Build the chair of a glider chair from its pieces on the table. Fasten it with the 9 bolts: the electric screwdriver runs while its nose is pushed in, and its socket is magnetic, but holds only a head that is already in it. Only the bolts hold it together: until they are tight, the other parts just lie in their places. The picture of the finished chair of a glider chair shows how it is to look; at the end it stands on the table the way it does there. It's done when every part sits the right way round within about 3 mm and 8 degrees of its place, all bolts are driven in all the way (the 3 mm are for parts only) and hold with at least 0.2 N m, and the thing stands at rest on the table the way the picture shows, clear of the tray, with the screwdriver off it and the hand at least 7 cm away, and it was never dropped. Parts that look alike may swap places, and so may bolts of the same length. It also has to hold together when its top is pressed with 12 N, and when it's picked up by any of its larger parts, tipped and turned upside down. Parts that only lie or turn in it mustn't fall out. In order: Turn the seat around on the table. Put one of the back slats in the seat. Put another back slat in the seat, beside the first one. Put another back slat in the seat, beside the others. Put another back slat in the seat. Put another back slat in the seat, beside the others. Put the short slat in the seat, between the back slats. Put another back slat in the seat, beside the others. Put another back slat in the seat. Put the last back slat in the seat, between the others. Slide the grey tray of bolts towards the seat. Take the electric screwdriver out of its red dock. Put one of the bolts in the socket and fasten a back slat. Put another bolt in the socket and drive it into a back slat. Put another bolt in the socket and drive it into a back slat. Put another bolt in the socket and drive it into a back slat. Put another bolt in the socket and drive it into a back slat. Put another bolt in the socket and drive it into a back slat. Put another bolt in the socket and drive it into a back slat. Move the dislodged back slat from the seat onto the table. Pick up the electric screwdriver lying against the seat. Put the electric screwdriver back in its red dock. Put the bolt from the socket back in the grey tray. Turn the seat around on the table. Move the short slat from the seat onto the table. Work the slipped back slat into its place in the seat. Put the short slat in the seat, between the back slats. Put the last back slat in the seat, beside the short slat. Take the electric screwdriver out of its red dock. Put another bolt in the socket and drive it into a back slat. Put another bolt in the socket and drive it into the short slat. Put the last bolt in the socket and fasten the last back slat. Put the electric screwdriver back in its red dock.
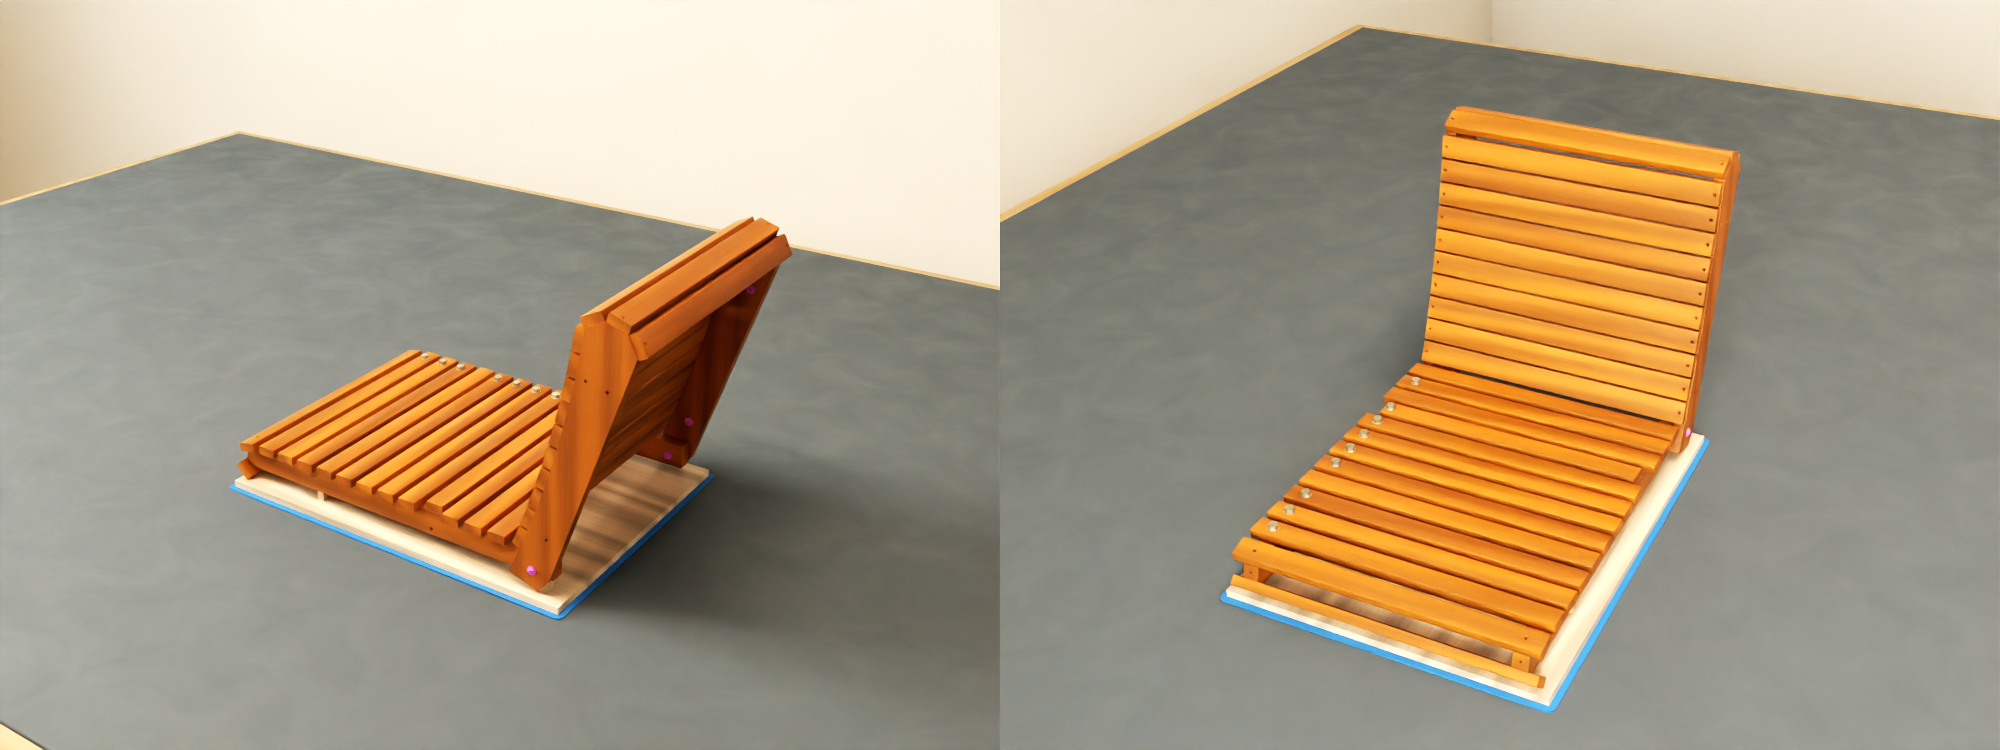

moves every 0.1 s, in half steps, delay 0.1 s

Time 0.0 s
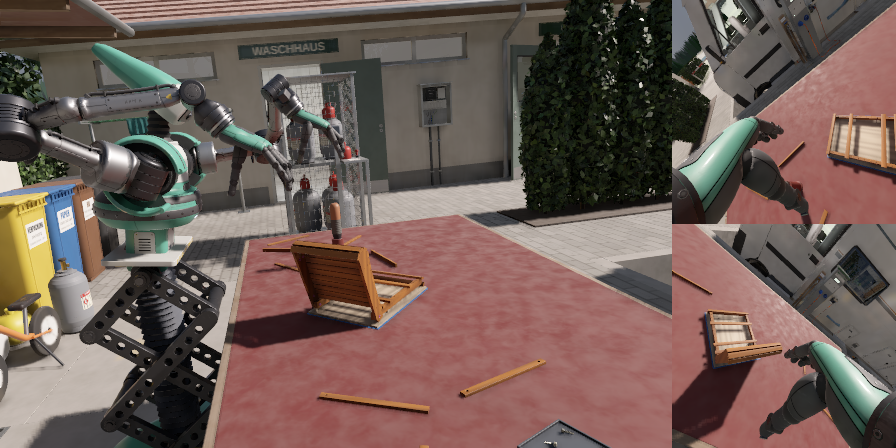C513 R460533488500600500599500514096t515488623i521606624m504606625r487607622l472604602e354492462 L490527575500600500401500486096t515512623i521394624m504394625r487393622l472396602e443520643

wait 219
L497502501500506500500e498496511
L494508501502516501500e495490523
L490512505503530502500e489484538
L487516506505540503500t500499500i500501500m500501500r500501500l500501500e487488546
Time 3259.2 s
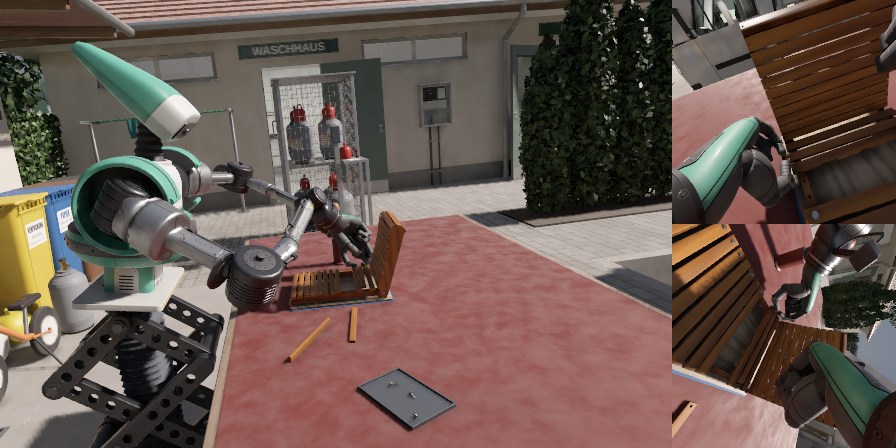C513 R514593539558578478521511597000t521544580i518546624m506543574r490540566l478538560e459569447 L511614581509592463401505490002t518466606i519443608m507455563r490457556l478458551e415543641

hold
hold
hold
hold
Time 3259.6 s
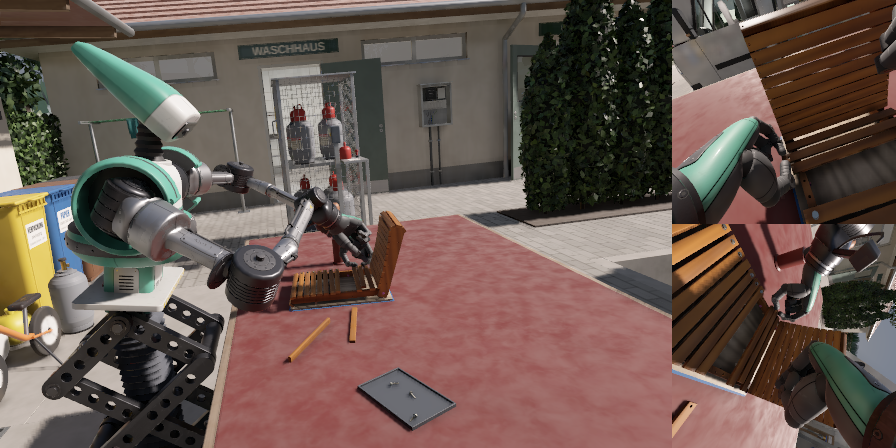C513 R514593539558578478521511597000t521544580i518546624m506543574r490540566l478538560e459569447 L511614581509592463401505490002t518466606i519443608m507455563r490457556l478458551e415543641

hold
hold
hold
hold
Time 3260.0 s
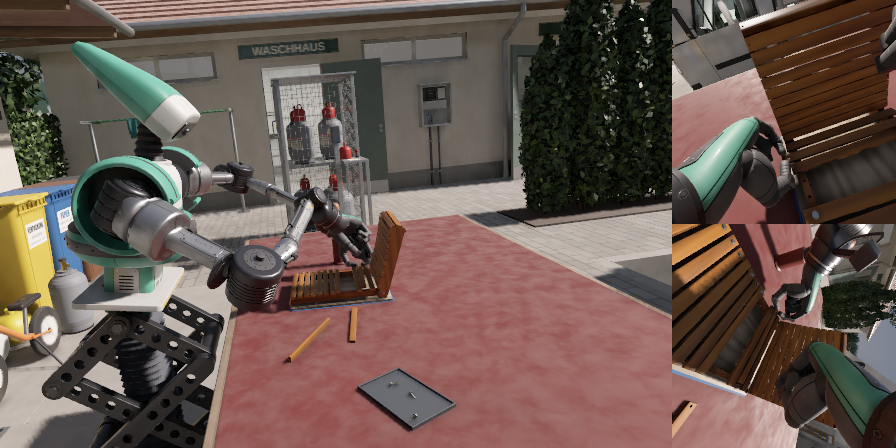C513 R514593539558578478521511597000t521544580i518546624m506543574r490540566l478538560e459569447 L511614581509592463401505490002t518466606i519443608m507455563r490457556l478458551e415543641

hold
hold
hold
hold
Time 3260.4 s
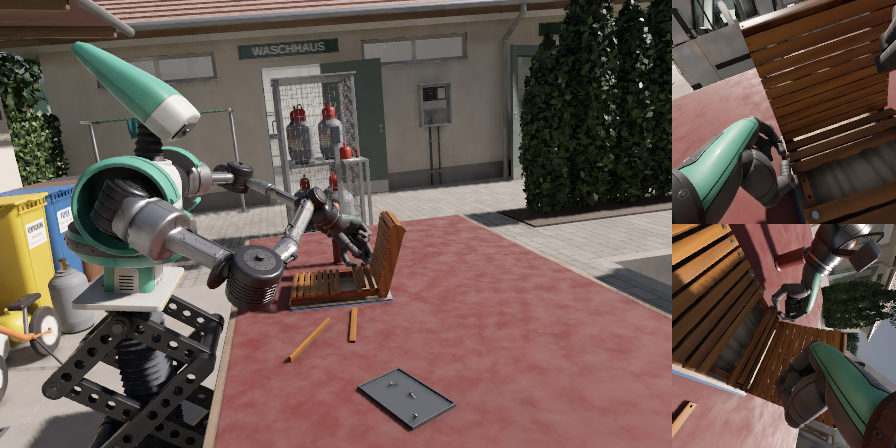C513 R514593539558578478521511597000t521544580i518546624m506543574r490540566l478538560e459569447 L511614581509592463401505490002t518466606i519443608m507455563r490457556l478458551e415543641

hold
hold
hold
L500498500
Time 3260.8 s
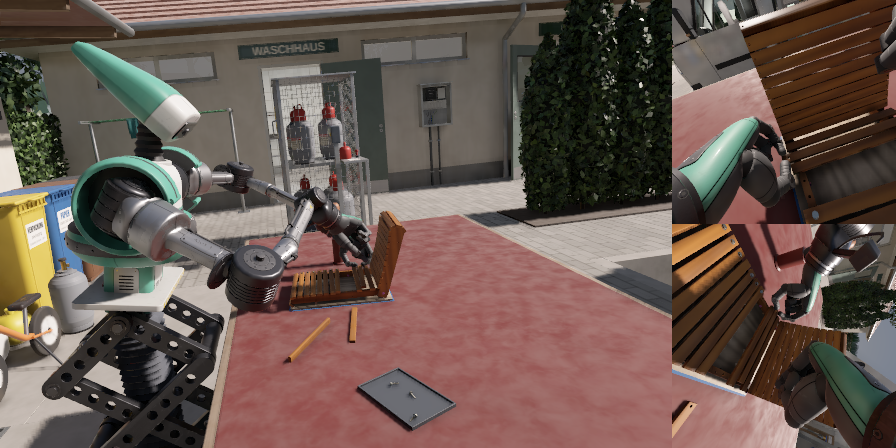C513 R514593539558578478521511597000t521544580i518546624m506543574r490540566l478538560e459569447 L511614581509592463401505490002t518466606i519443608m507455563r490457556l478458551e415543641

hold
hold
L500500500500498500500
hold
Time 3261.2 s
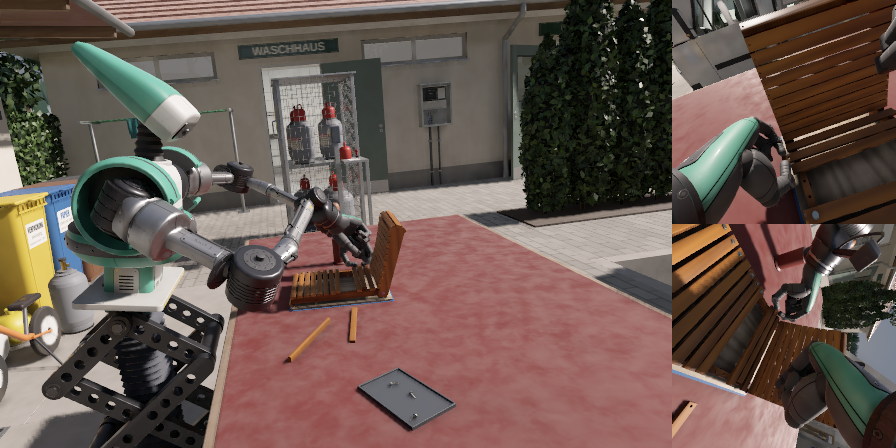C513 R514593539558578478521511597000t521544580i518546624m506543574r490540566l478538560e459569447 L511614581509592463401505490002t518466606i519443608m507455563r490457556l478458551e415543641

hold
hold
Lt501496498
hold
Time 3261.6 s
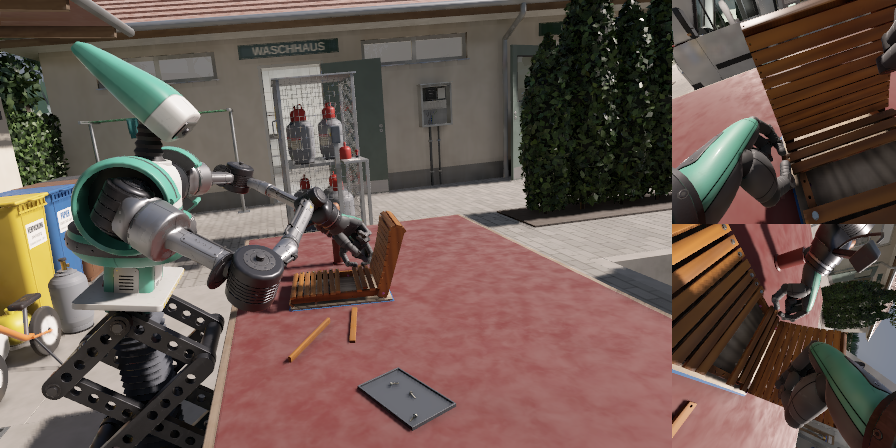C513 R514593539558578478521511597000t521544580i518546624m506543574r490540566l478538560e459569447 L511614581509592463401505489002t518466606i519443608m507455563r490457556l478458551e415543641

hold
hold
hold
hold
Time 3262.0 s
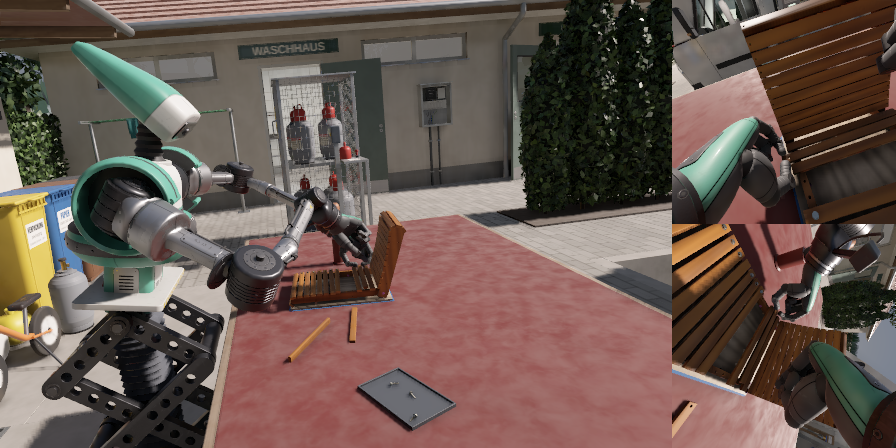C513 R514593539558578478521511597000t521544580i518546624m506543574r490540566l478538560e459569447 L511614581509592463401505489002t518466606i519443608m507455563r490457556l478458551e415543641

hold
hold
hold
hold
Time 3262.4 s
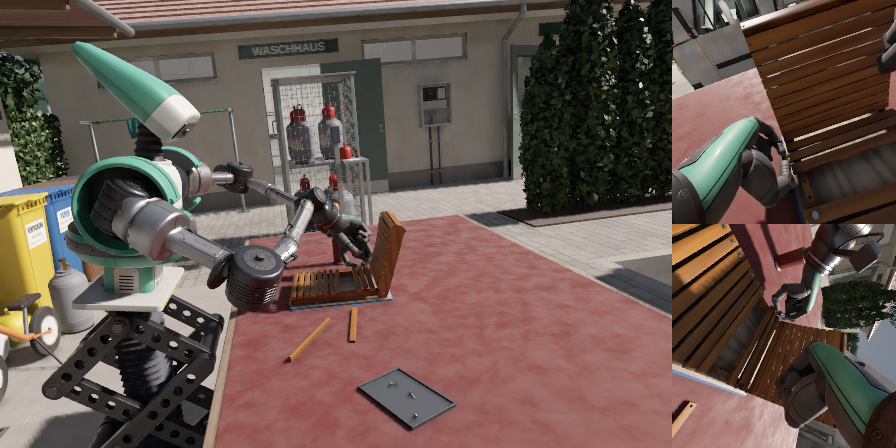C513 R514593539558578478521511597000t521544580i518546624m506543574r490540566l478538560e459569447 L511614581509592463401505489002t518466606i519443608m507455563r490457556l478458551e415543641

hold
hold
hold
hold
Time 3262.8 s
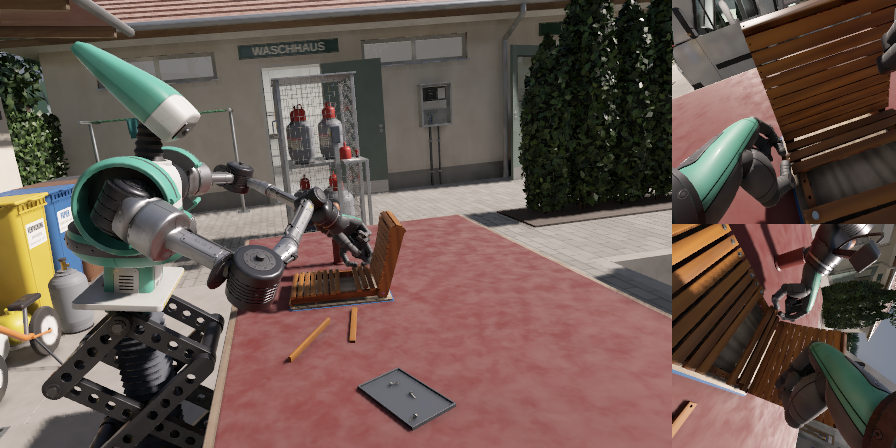C513 R514593539558578478521511597000t521544580i518546624m506543574r490540566l478538560e459569447 L511614581509592463401505489002t518466606i519443608m507455563r490457556l478458551e415543641

hold
hold
hold
hold
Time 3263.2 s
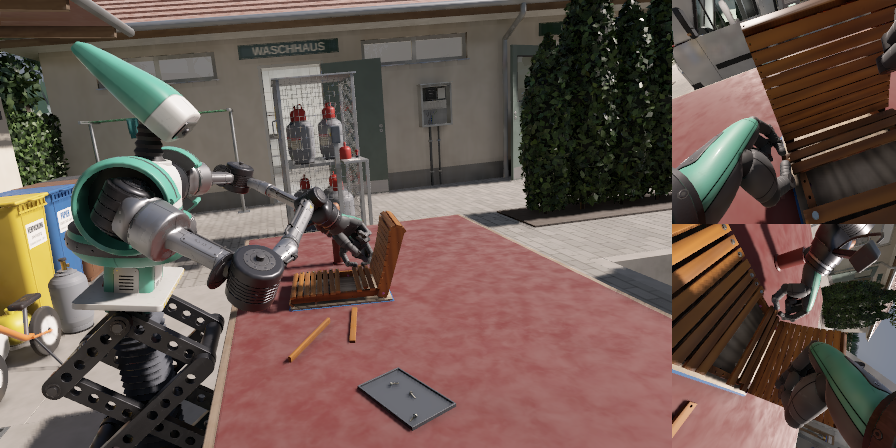C513 R514593539558578478521511597000t521544580i518546624m506543574r490540566l478538560e459569447 L511614581509592463401505489002t518466606i519443608m507455563r490457556l478458551e415543641

hold
hold
hold
hold
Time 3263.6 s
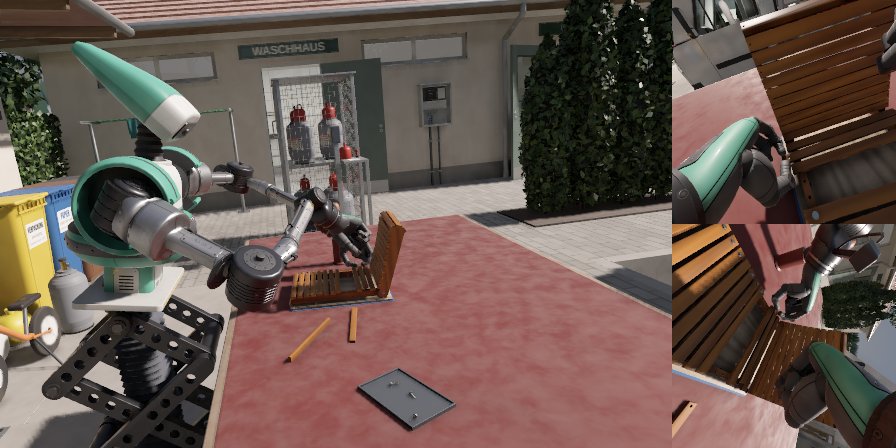C513 R514593539558578478521511597000t521544580i518546624m506543574r490540566l478538560e459569447 L511614581509592463401505489002t518466606i519443608m507455563r490457556l478458551e415543641

hold
hold
hold
hold
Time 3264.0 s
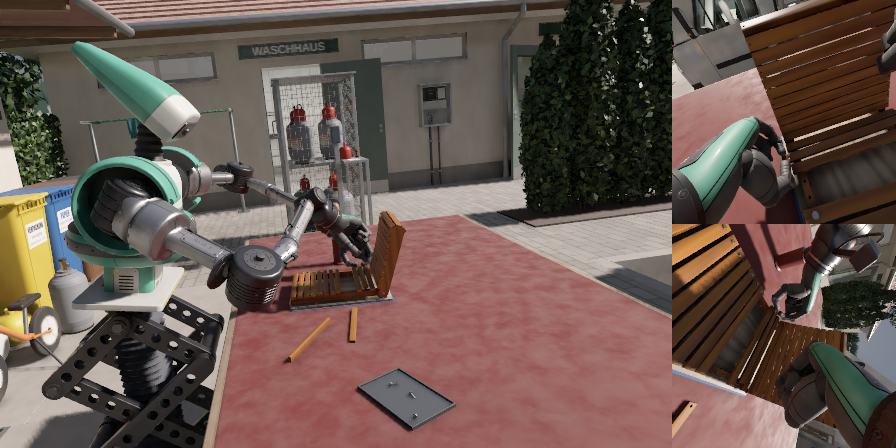C513 R514593539558578478521511597000t521544580i518546624m506543574r490540566l478538560e459569447 L511614581509592463401505489002t518466606i519443608m507455563r490457556l478458551e415543641

hold
hold
hold
hold
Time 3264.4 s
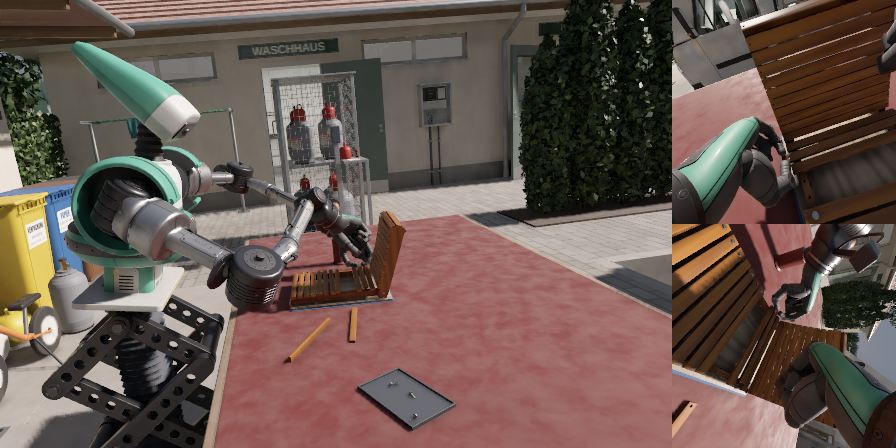C513 R514593539558578478521511597000t521544580i518546624m506543574r490540566l478538560e459569447 L511614581509592463401505489002t518466606i519443608m507455563r490457556l478458551e415543641

hold
hold
hold
hold
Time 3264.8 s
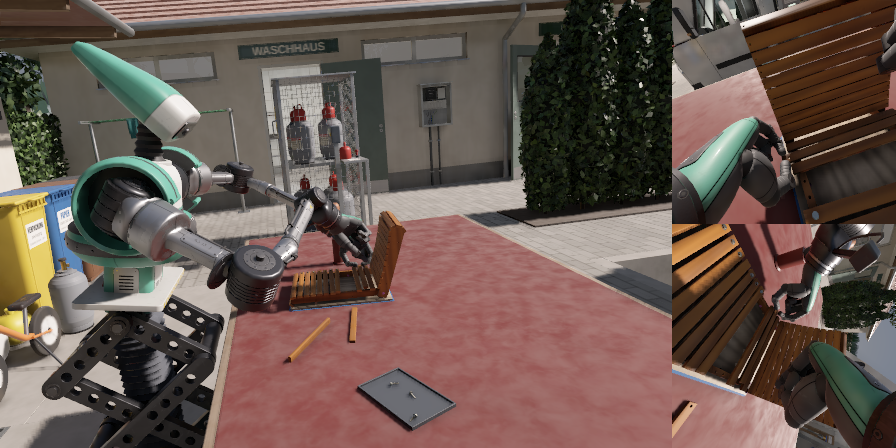C513 R514593539558578478521511597000t521544580i518546624m506543574r490540566l478538560e459569447 L511614581509592463401505489002t518466606i519443608m507455563r490457556l478458551e415543641

hold
hold
hold
hold
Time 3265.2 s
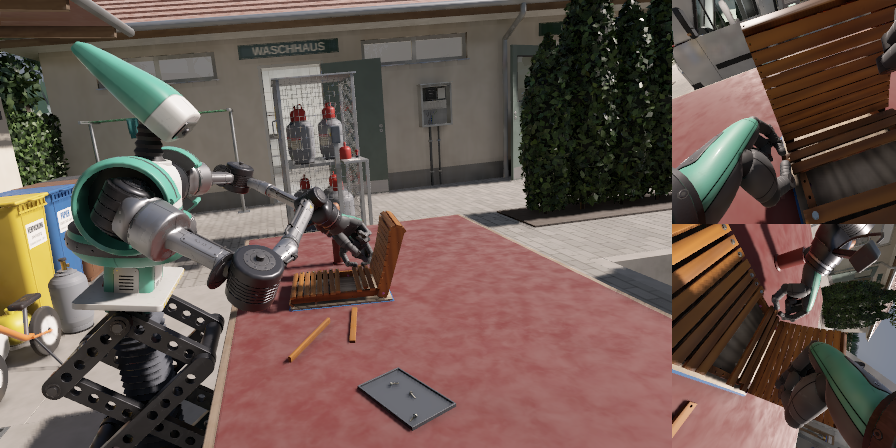C513 R514593539558578478521511597000t521544580i518546624m506543574r490540566l478538560e459569447 L511614581509592463401505489002t518466606i519443608m507455563r490457556l478458551e415543641

hold
hold
hold
hold
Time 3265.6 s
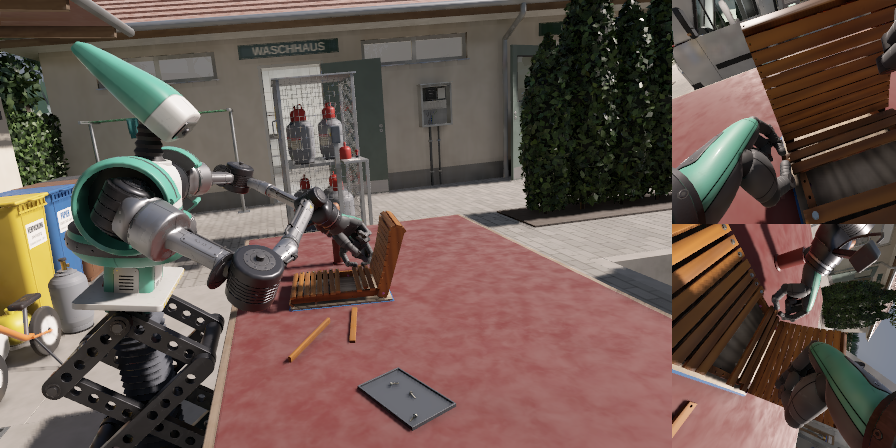C513 R514593539558578478521511597000t521544580i518546624m506543574r490540566l478538560e459569447 L511614581509592463401505489002t518466606i519443608m507455563r490457556l478458551e415543641

hold
hold
hold
hold
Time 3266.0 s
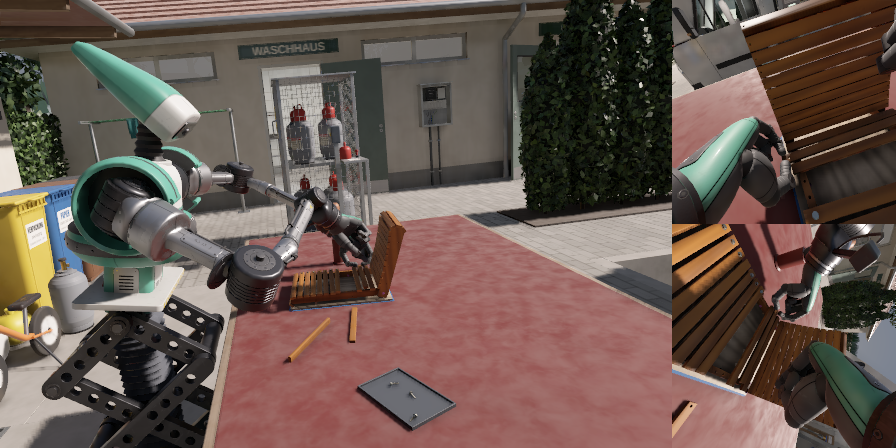C513 R514593539558578478521511597000t521544580i518546624m506543574r490540566l478538560e459569447 L511614581509592463401505489002t518466606i519443608m507455563r490457556l478458551e415543641

hold
hold
hold
hold
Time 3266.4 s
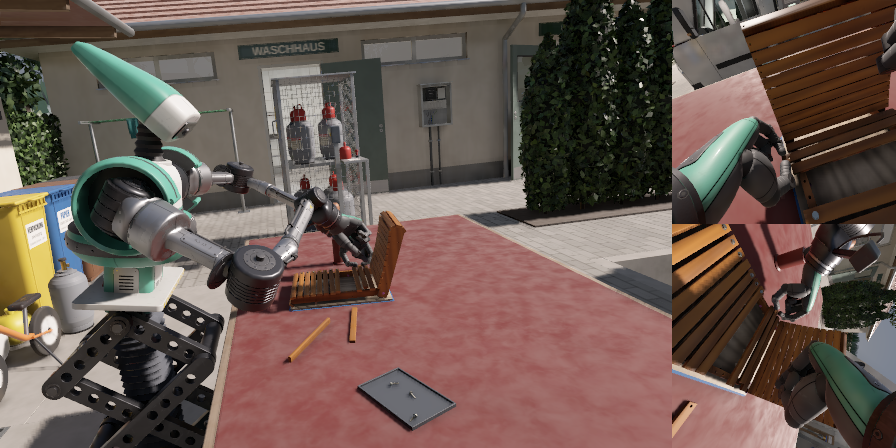C513 R514593539558578478521511597000t521544580i518546624m506543574r490540566l478538560e459569447 L511614581509592463401505489002t518466606i519443608m507455563r490457556l478458551e415543641

hold
hold
hold
hold
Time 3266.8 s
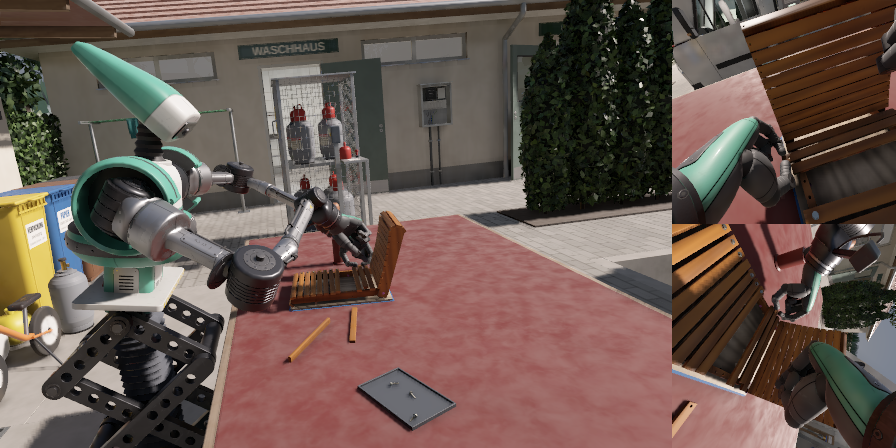C513 R514593539558578478521511597000t521544580i518546624m506543574r490540566l478538560e459569447 L511614581509592463401505489002t518466606i519443608m507455563r490457556l478458551e415543641

hold
hold
hold
hold
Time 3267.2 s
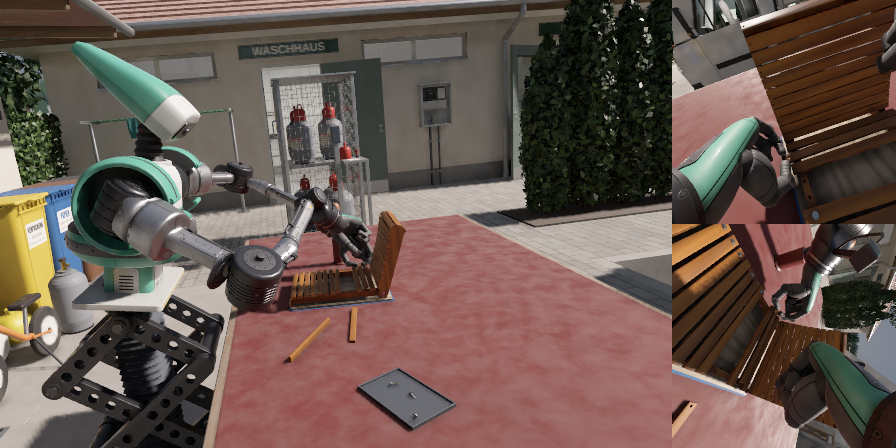C513 R514593539558578478521511597000t521544580i518546624m506543574r490540566l478538560e459569447 L511614581509592463401505489002t518466606i519443608m507455563r490457556l478458551e415543641

hold
hold
hold
hold
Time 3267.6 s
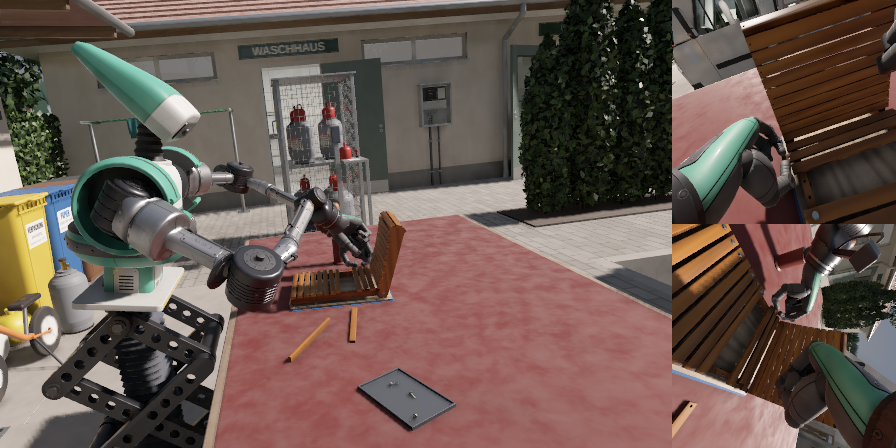C513 R514593539558578478521511597000t521544580i518546624m506543574r490540566l478538560e459569447 L511614581509592463401505489002t518466606i519443608m507455563r490457556l478458551e415543641

hold
hold
hold
hold
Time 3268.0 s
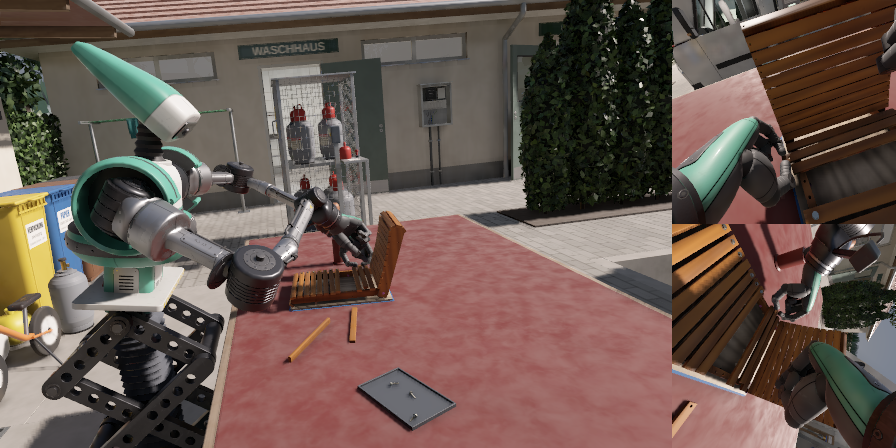C513 R514593539558578478521511597000t521544580i518546624m506543574r490540566l478538560e459569447 L511614581509592463401505489002t518466606i519443608m507455563r490457556l478458551e415543641

hold
hold
hold
hold
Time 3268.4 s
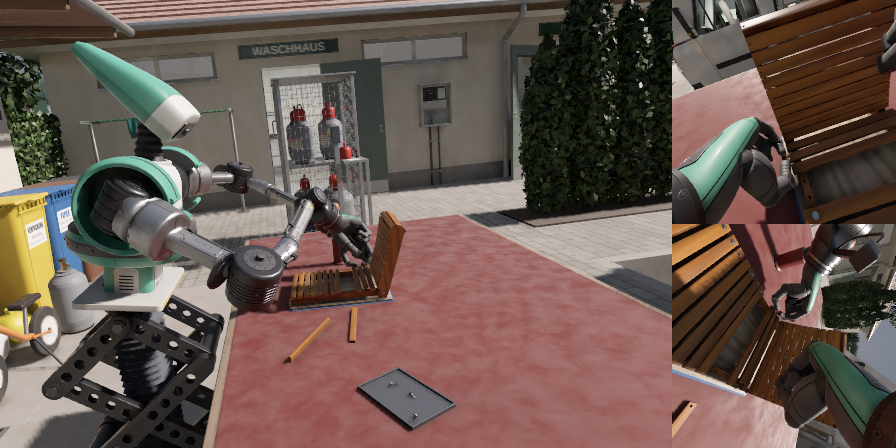C513 R514593539558578478521511597000t521544580i518546624m506543574r490540566l478538560e459569447 L511614581509592463401505489002t518466606i519443608m507455563r490457556l478458551e415543641

hold
hold
Lt500498499i500503499
Lt500499500i500501500
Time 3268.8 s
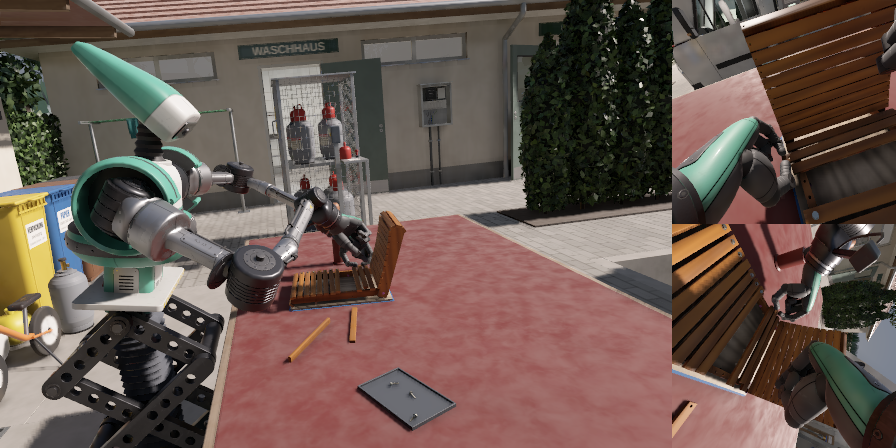C513 R514593539558578478521511597000t521544580i518546624m506543574r490540566l478538560e459569447 L511614581509592463401505489002t518466606i519443608m507455563r490457556l478458551e415543641

Lt500501500i500499500
Lt500502500i500498500
Lt500503501i500497500
Lt500503501i500497500
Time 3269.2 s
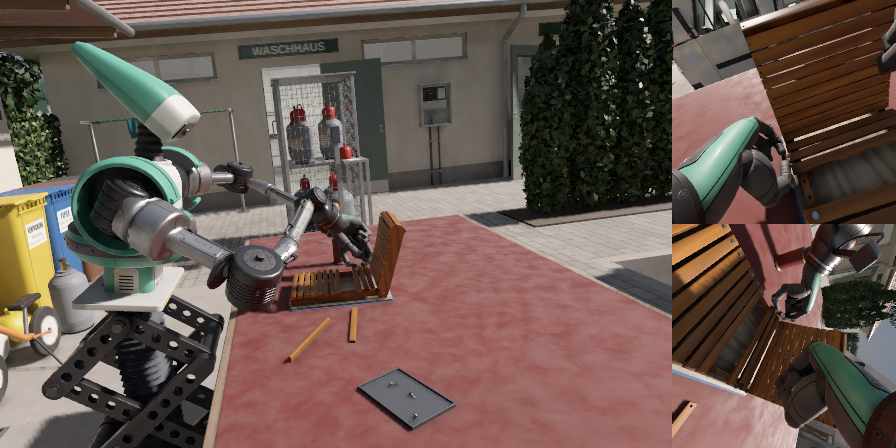C513 R514593539558578478521511597000t521544580i518546624m506543574r490540566l478538560e459569447 L511614581509592463401505489004t518467606i519442608m507455563r490457556l478458551e415543641

Lt500503500
hold
hold
Lt501501500
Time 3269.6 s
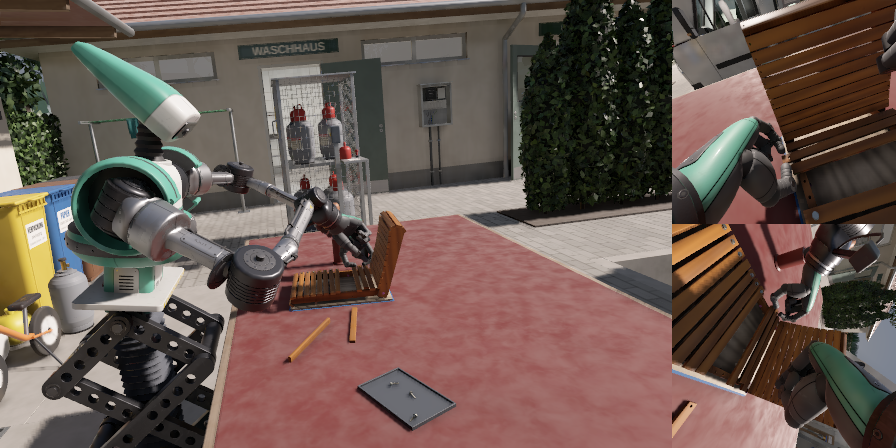C513 R514593539558578478521511597000t521544580i518546624m506543574r490540566l478538560e459569447 L511614581509592463401505489008t518470606i519439608m507455563r490457556l478458551e415543641

L499498502
L498498506
L499498509
L500498512t500498500i500499500m500501504r500501502l500501501
